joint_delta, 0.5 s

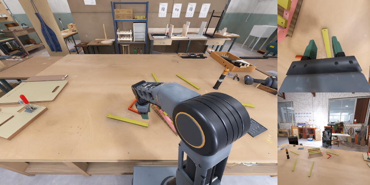R joints -24 10 111 -10 67 -46, 411 124 887, -6 -20 -98, -97 26 0, 46. Torso joints 345. Base. Camera 25 167 1382, 76 1 -65, 1 -100 0

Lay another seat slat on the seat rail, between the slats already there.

R477530483518477517500 B500500500
